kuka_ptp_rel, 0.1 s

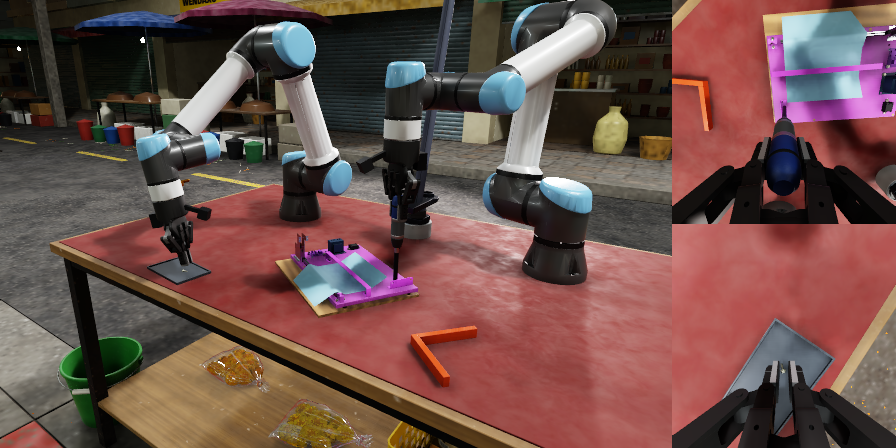R joints -9 23 108 125 82 -127, 613 -332 51, -8 16 -98, 88 47 0, 10. L joints 20 -7 118 111 90 -15, 406 151 207, 1 0 -100, -57 -82 0, 29. Camera 1262 600 482, -77 -55 -31, -58 81 0

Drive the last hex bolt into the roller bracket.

L: PTP_REL {A1 0.01, A2 -0.02, A3 -0.01, A4 -0.03, A5 0.01, A6 0.48}
L: GRIP(0.0)
